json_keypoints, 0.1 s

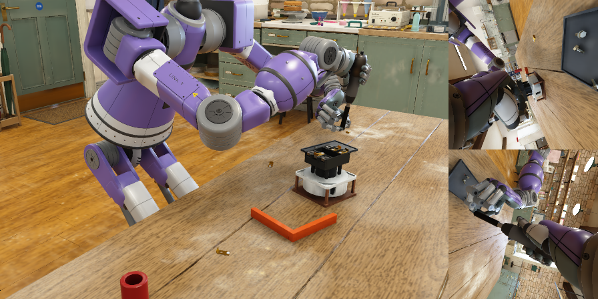R 546 209 998, 74 50 -45, -55 84 3, 0, tips 65 96 79, 21 36 80, 5 31 72, -11 30 66. L 482 195 867, 80 -46 -38, 50 87 0, 0, tips 17 -40 107, 19 -52 108, 7 -45 63, -10 -43 56. Base. Camera 883 -948 1254, -53 77 -36, 82 57 0
{"right": {"points": [457.7, 148.1, 1051.6, 552.0, 200.3, 997.8, 541.0, 217.0, 998.4], "thumb": [65.0, 95.9, 78.7], "index": [21.2, 36.2, 79.7], "middle": [5.3, 31.5, 71.5], "ring": [-10.7, 29.8, 66.0]}, "left": {"points": [386.1, 250.0, 912.8, 487.3, 203.5, 867.1, 477.3, 186.1, 867.1], "thumb": [17.5, -39.6, 106.6], "index": [19.1, -52.2, 108.5], "middle": [6.6, -45.1, 62.8], "ring": [-9.8, -43.0, 55.6]}, "base": [0.0, 0.0, 0.000]}

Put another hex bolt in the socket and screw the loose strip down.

{"right": {"points": [457.5, 147.9, 1053.3, 551.5, 200.1, 999.0, 540.5, 216.8, 999.7], "thumb": [64.0, 95.7, 79.6], "index": [21.2, 36.1, 77.6], "middle": [5.2, 32.8, 68.9], "ring": [-10.9, 31.8, 62.9]}, "left": {"points": [380.0, 239.1, 912.7, 486.2, 205.1, 867.3, 478.3, 186.7, 866.9], "thumb": [19.5, -57.6, 95.6], "index": [24.1, -32.3, 89.5], "middle": [6.5, -45.3, 63.5]}}
